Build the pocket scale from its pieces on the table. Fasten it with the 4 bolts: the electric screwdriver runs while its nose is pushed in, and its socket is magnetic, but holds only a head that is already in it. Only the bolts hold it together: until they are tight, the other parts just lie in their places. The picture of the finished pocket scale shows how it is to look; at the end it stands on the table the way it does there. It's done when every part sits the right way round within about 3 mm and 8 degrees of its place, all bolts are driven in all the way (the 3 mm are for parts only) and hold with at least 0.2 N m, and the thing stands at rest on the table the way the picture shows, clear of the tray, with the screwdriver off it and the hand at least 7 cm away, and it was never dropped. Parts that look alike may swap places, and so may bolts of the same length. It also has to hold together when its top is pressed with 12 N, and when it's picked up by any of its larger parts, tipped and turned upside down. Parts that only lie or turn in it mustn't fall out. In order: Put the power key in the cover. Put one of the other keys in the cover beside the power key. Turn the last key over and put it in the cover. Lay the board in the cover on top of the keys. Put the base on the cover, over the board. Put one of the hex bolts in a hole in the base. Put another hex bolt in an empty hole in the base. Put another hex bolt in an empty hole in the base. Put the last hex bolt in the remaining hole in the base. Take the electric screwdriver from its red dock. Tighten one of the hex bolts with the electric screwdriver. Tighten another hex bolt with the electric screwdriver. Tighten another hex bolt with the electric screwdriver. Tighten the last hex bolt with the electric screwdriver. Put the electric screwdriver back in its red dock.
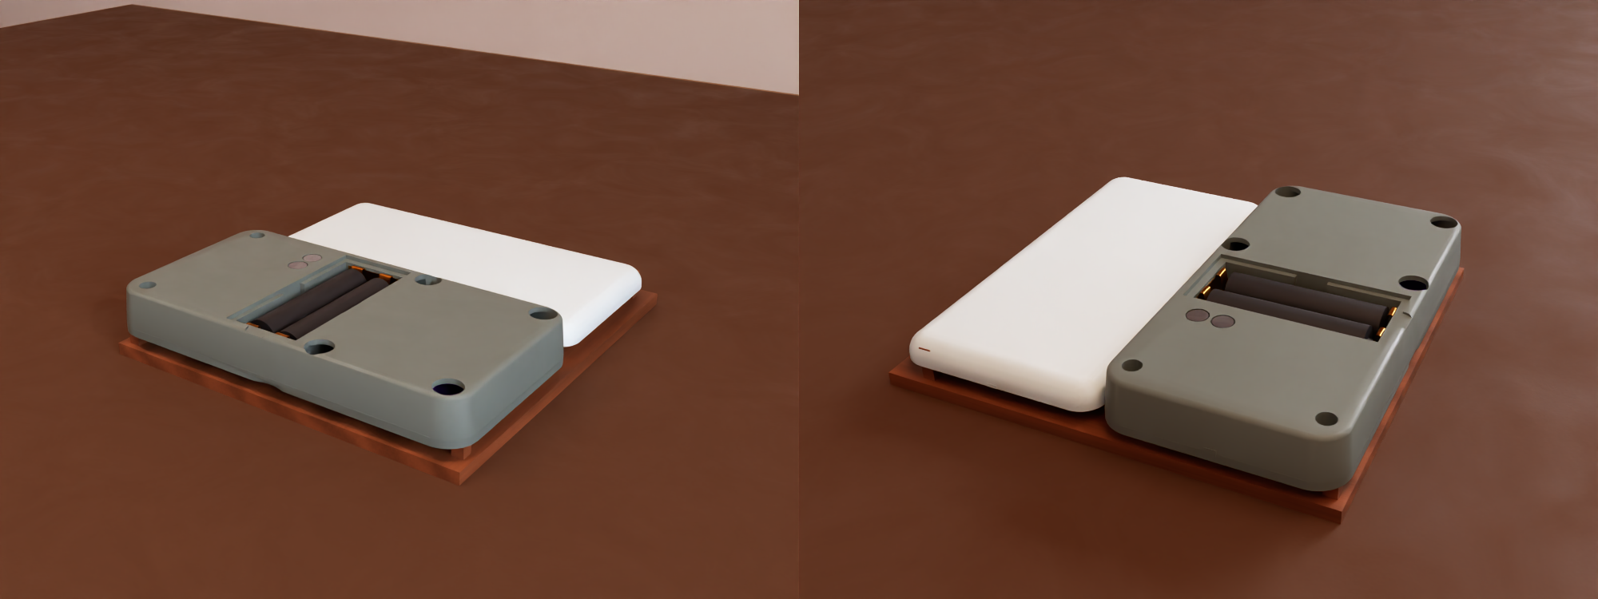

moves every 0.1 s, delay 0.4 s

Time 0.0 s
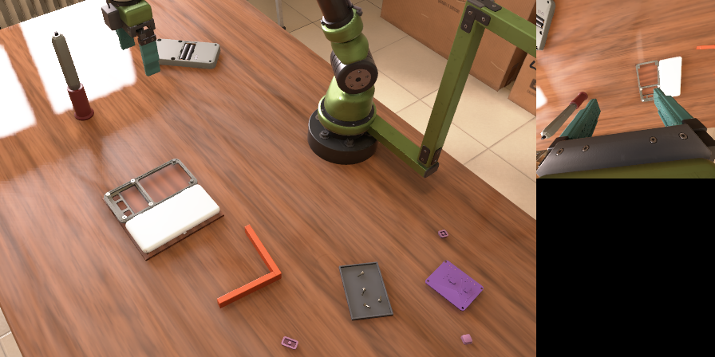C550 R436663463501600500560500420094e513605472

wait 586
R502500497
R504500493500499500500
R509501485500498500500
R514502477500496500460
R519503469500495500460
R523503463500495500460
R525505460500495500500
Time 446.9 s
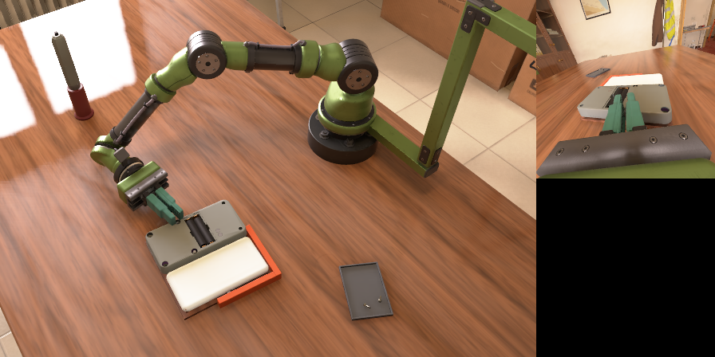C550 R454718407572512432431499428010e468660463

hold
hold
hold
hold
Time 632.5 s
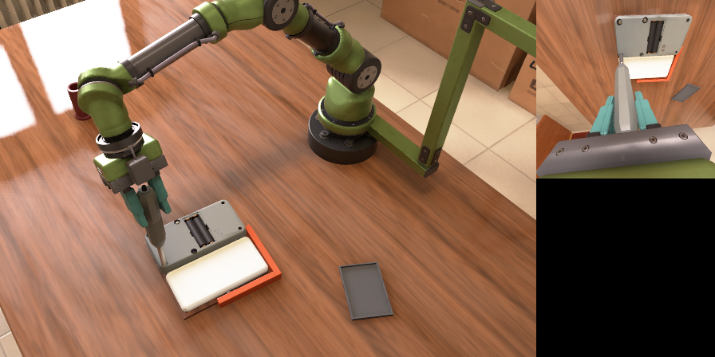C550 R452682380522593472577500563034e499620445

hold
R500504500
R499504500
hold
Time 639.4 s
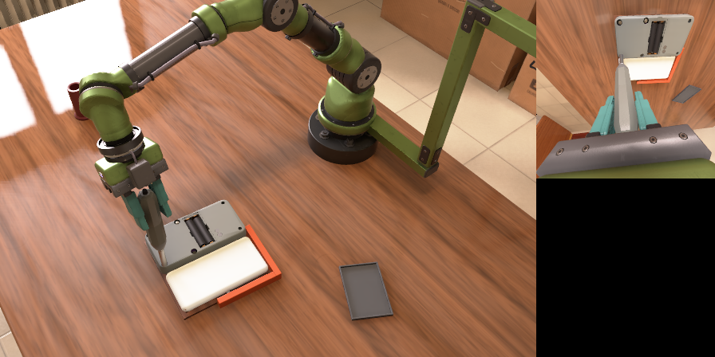C550 R452684380523593473577500563034e499621445

hold
R500504500
R501455502497500505500
R503394505492500510500
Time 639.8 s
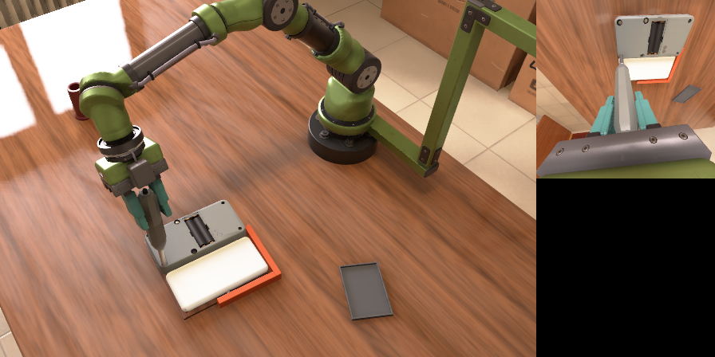C550 R452684380523593472577500563034e499621445

R503426505494500506500
R501525504502500497500e499502496
R500566501505500493500
R501537499
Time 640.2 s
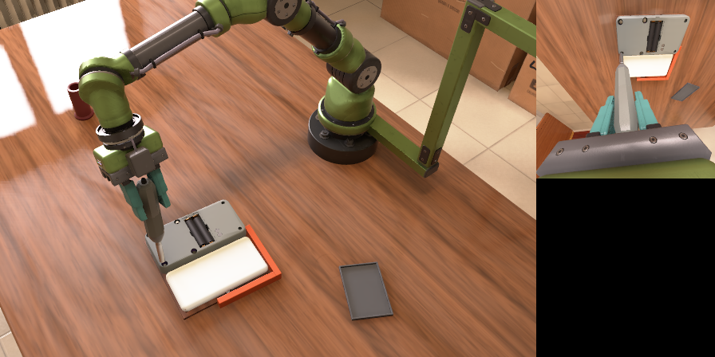C550 R452663381516593468577508563034e504615448

hold
R500500499
hold
hold
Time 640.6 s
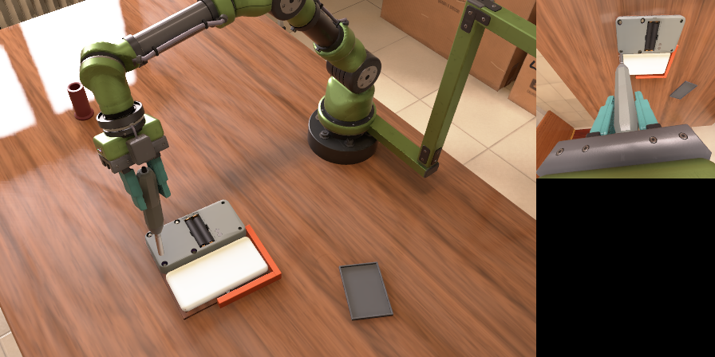C550 R452674382520593470577503563034e503617447

hold
hold
hold
hold
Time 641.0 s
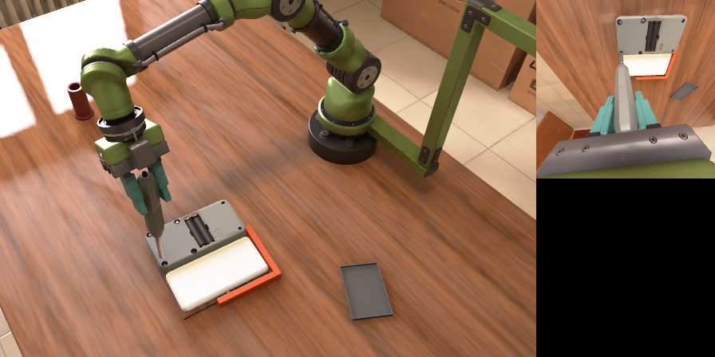C550 R452675382520593471577503563034e502617447

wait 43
R499499503
R496500506
R491501513501500500500
R487502520501499499500
R483502525501500499500
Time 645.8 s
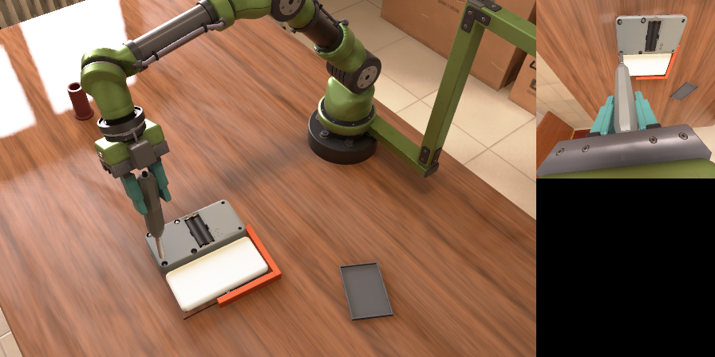C550 R452675382520593471577503563034e502617447

R482502526501500499500
R484503523501500499500
R489505517501500499500
R494505509
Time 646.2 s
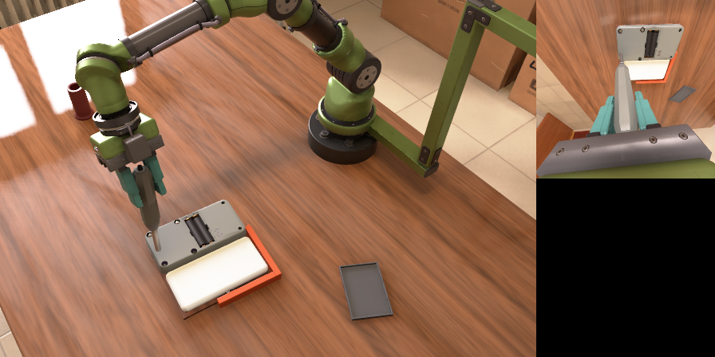C550 R448676389521594472577502564034e500618449

R498504504
hold
hold
R500499499
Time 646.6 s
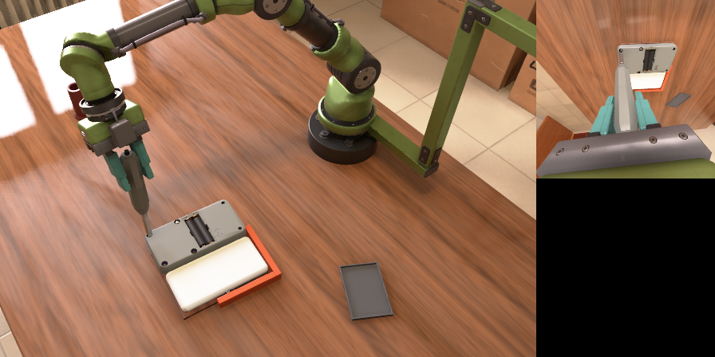C550 R442678397522594473577500563034e497619451

hold
hold
hold
hold
hold
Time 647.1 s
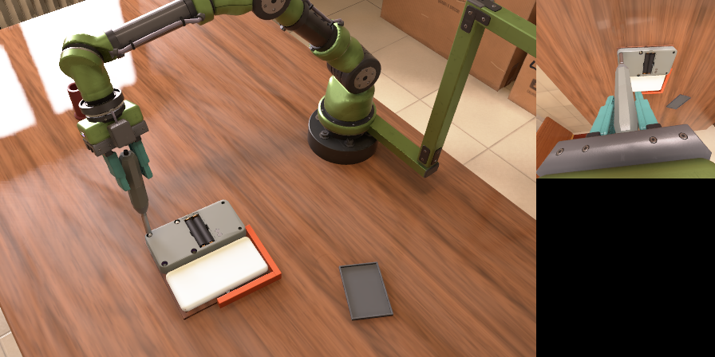C550 R442679398522594473577500563034e497619451

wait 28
R500500500
R500501500
R500502500
R500502500
R500502500
R499502500
hold
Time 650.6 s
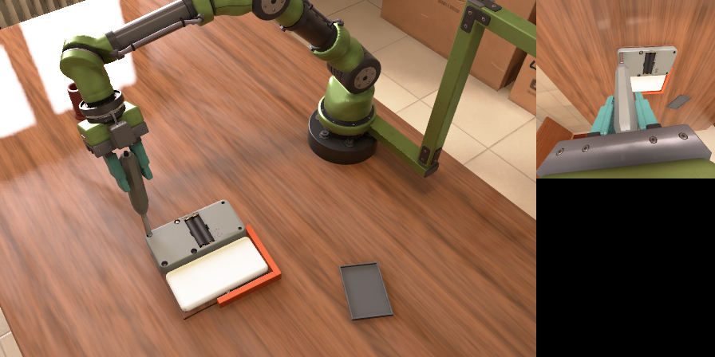C550 R442680397522594473577500563034e497619451

R500501500
R500501500501500500500
hold
hold
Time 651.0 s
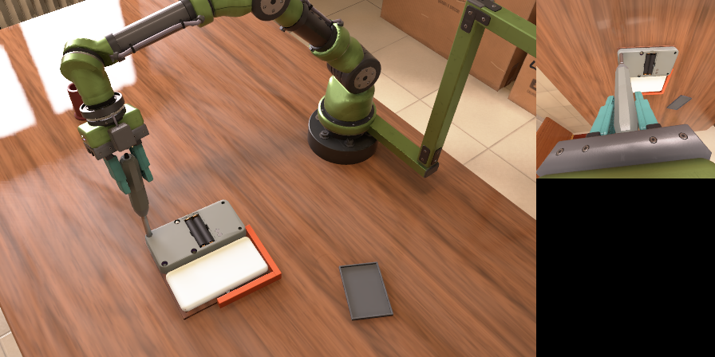C550 R442681397523594473577500563034e496620451

hold
hold
hold
hold
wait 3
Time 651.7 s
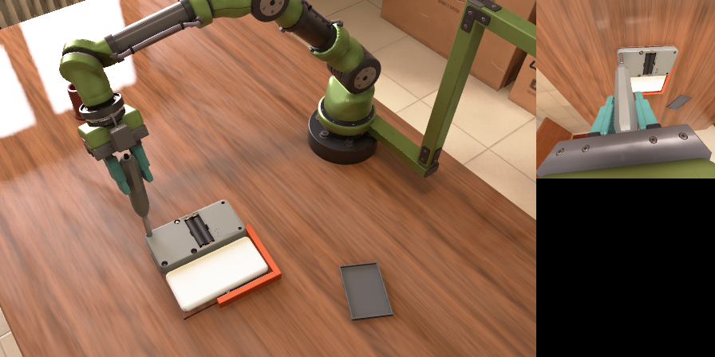C550 R442681397523594473577499563034e496620451

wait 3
R501501500
hold
R502501500
R502500501
R501500502
R499501503
hold
R497501501
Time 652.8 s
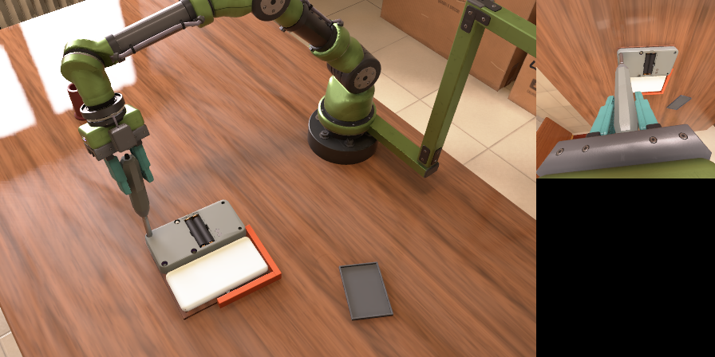C550 R442681397522594473577500563034e497619451

R497501500
R497501500
R497501499
R499501498
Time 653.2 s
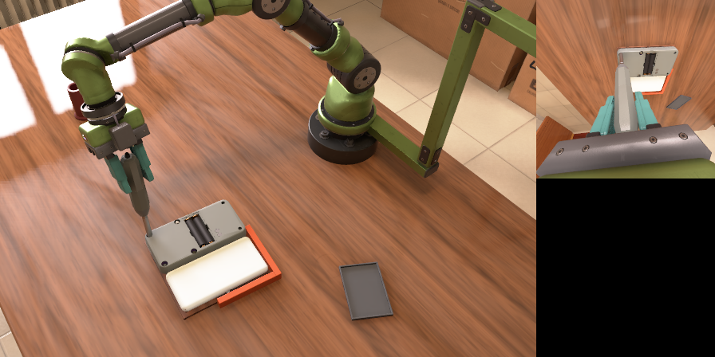C550 R442681398523593472577500564034e496620451

R501500497
R502501497
R503501497
R503500498
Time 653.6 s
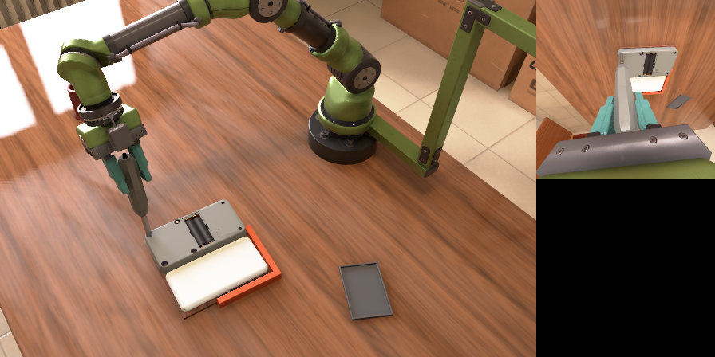C550 R441681397524593473577498563034e495621451

R503500499
R502501501
hold
R500500501
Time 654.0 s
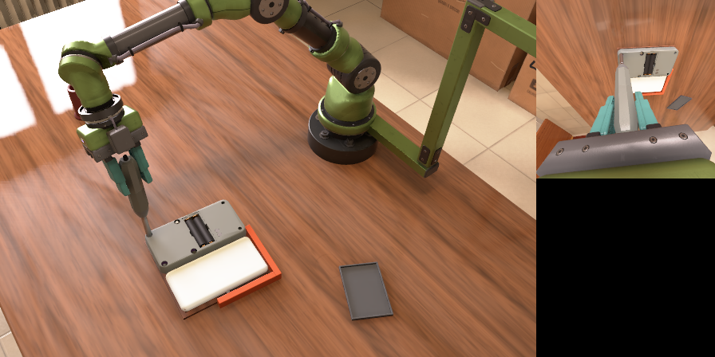C550 R442681397522594474577499563034e496620450

hold
hold
R500499500
hold
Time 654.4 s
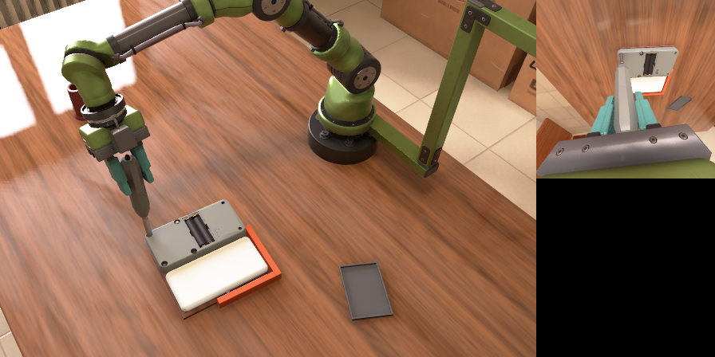C550 R442681397522594474577500563034e497619451

hold
hold
hold
hold
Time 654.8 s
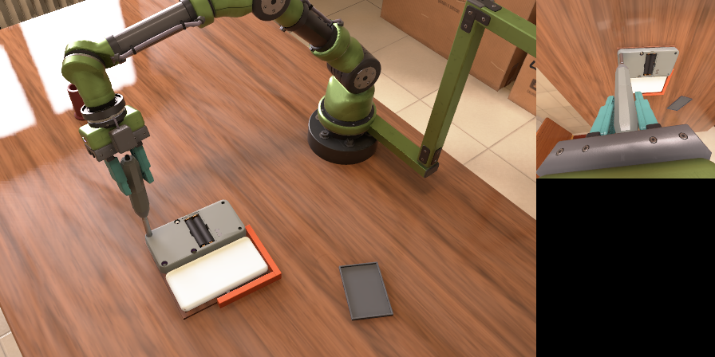C550 R442681397522594473577500563034e496620451

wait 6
R500500500
hold
R500501500
R500502500
R500503500
R500504500
R500505500
R500505500
R500505500
hold
hold
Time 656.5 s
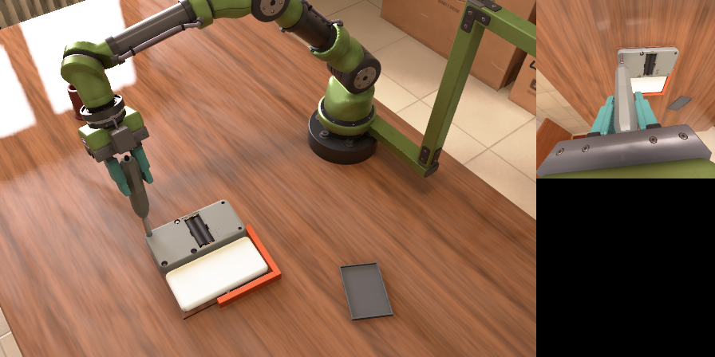C550 R442682397522594474577499563034e496620451

hold
hold
R500505501
hold
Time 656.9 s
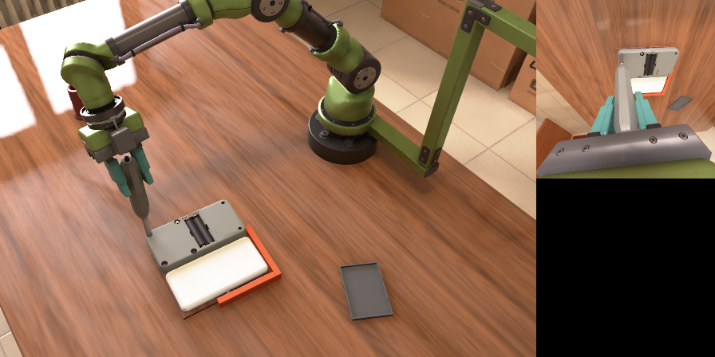C550 R442682397522594474577499563034e496620451

hold
hold
hold
R500505500
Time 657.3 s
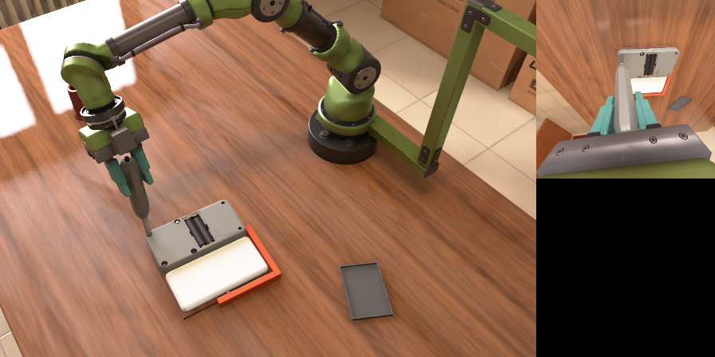C550 R442682397522594473577500563034e496620451

hold
hold
hold
hold
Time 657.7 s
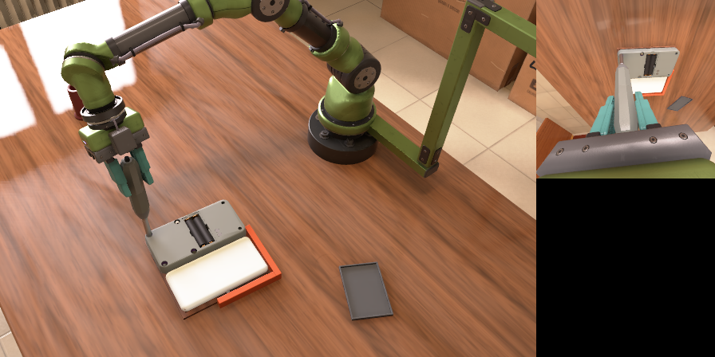C550 R442682397522594473577500563034e496620451

R500505501
hold
hold
R500505500
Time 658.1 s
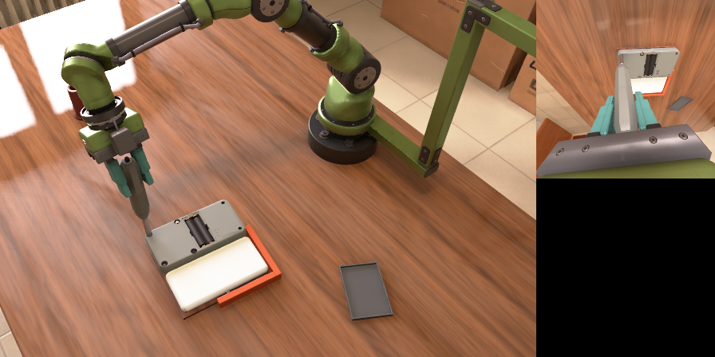C550 R442683397522594474577499563034e496620451

hold
hold
hold
R501505501
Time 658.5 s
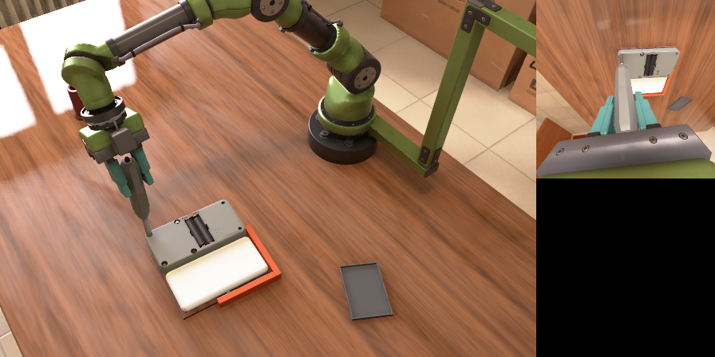C550 R442683397522594473577500563034e496620451

hold
R500505501
hold
hold
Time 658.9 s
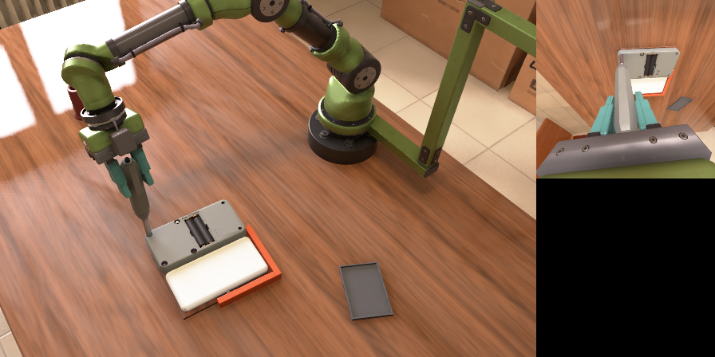C550 R442683397522594474577499563034e496620451

hold
hold
hold
hold
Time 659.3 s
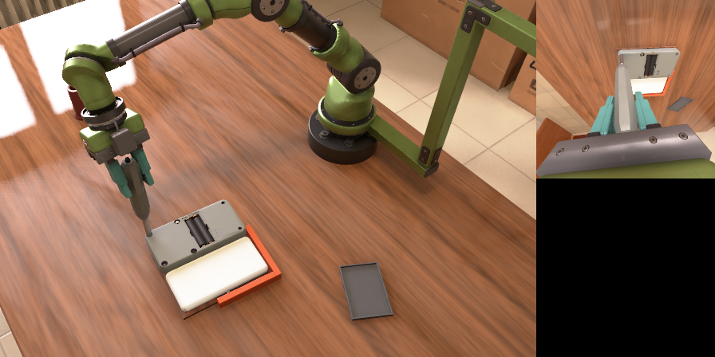C550 R442683397522594473577500563034e496620451

hold
hold
hold
hold
